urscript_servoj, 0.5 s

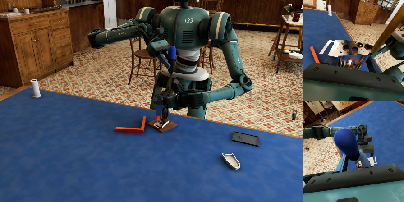R joints 77 32 -72 125 72 -57 18, 378 68 308, 21 74 -64, 96 -26 2, 34. L joints 36 30 -44 83 -66 83 -84, 406 45 137, -38 -86 -34, -92 40 0, 75. Torso joints 403. Base. Camera 1423 457 670, -81 -37 -44, -42 91 1
servoj([1.3373, 0.5577, -1.2491, 2.1765, 1.2613, -1.0003, 0.3115]) # right
rq_move(177) # right
servoj([0.6321, 0.5322, -0.7712, 1.4554, -1.1471, 1.4431, -1.4609]) # left
rq_move(82) # left
set_torso([0.403])
set_base([0.000, 0.000, 0.0000])

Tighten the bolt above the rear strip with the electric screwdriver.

servoj([1.3528, 0.5482, -1.2399, 2.1688, 1.2796, -1.0128, 0.3143]) # right
rq_move(255) # right
rq_move(87) # left
